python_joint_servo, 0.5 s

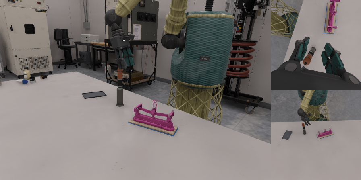R joints 148 -9 -45 127 -131 60 42, 494 -420 263, -2 29 -96, 89 -44 -15, 50. Torso joints 605. Camera 1378 -160 429, -92 -22 -32, -24 97 3
arm.servo_j([2.576, -0.161, -0.782, 2.218, -2.292, 1.041, 0.731])
arm.gripper.move(0.050)
torso.move(0.605)

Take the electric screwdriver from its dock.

arm.servo_j([2.607, -0.241, -0.852, 2.321, -2.342, 0.807, 0.789])
